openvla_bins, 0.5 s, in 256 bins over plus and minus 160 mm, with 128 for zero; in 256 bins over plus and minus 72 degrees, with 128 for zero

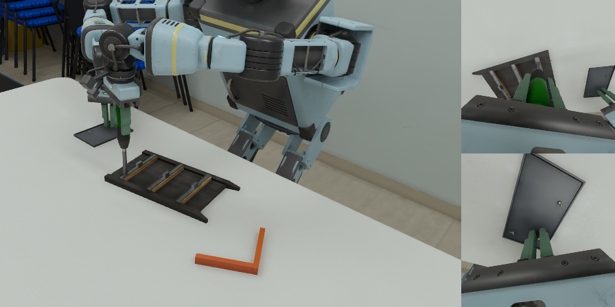R -371 -96 1469, -8 86 50, -100 -9 -1, 8. L -260 -66 1154, -8 86 50, -52 -46 71, 31. Base. Camera 1461, 8 -86 -50

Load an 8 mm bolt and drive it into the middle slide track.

128 132 130 128 128 128 21 128 128 129 128 128 128 0 128 128 128
